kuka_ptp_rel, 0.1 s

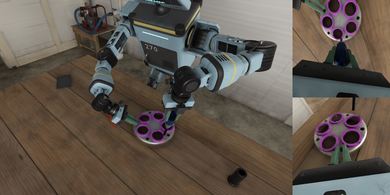R joints 93 -4 -79 37 -58 73 -93, 526 129 49, -39 72 -58, 88 48 0, 10. L joints 140 55 -116 98 -73 78 -96, 518 314 202, 0 -12 -99, -71 70 -8, 33. Torso joints 405. Base. Camera 962 460 713, -63 -39 -67, -56 83 4

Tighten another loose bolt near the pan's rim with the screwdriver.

R: PTP_REL {A1 -0.32, A2 -0.34, A3 0.00, A4 -0.87, A5 0.07, A6 0.17, A7 -0.57}
R: GRIP(9.8)
L: PTP_REL {A1 -0.38, A2 -2.61, A3 -0.80, A4 -1.64, A5 -0.40, A6 -0.13, A7 0.68}
L: GRIP(0.0)
SET_torso({t1 2.2})
